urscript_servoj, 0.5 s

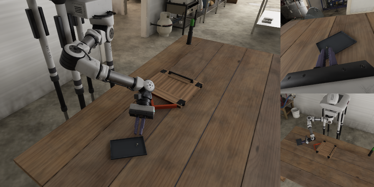R joints 73 95 -118 116 -155 94 124, 706 -323 37, 35 -82 -45, -92 -39 0, 11. Torso joints 573. Base. Camera 1026 -788 672, -44 66 -60, 83 56 0
servoj([1.2701, 1.6585, -2.0599, 2.0233, -2.7041, 1.6486, 2.1586])
rq_move(229)
set_torso([0.573])
set_base([0.000, 0.000, 0.0000])

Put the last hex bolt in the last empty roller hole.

servoj([1.2725, 1.6426, -2.0790, 1.9417, -2.7298, 1.5691, 2.1343])
